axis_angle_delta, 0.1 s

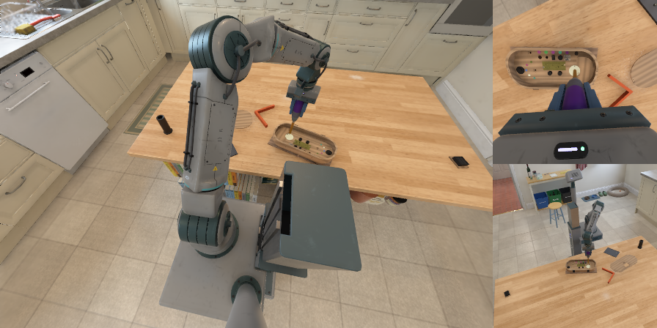R -179 -503 190, 0 0 -100, 97 -24 -1, 34. Base. Head -80 58. Camera -65 82 667, 9 -52 -85, -99 -17 0

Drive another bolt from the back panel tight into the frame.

position: 0.0 0.0 0.1; rotation: -0.78 -0.49 -0.39 0.1; gripper: 2.4
base: 0.0 0.0 0.0
head: 0.1 0.0
